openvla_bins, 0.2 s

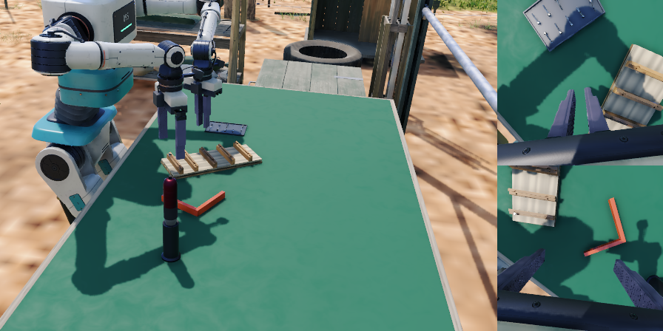R -217 -60 1510, -6 88 47, 46 44 -77, 128. L -157 -148 1854, -3 86 51, 84 30 -45, 18. Base. Camera 1598, 6 -88 -47

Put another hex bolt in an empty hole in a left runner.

128 128 128 128 128 128 255 137 121 145 149 120 111 36 128 128 128
